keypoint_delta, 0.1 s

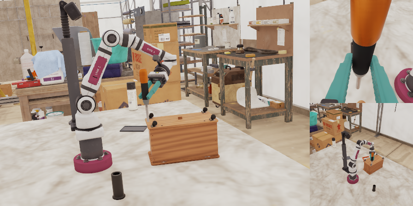R -63 288 1391, -48 49 -73, -83 1 56, 29. Camera 608, -2 22 97, 100 8 0

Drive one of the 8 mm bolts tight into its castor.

R510498521477500516524500484
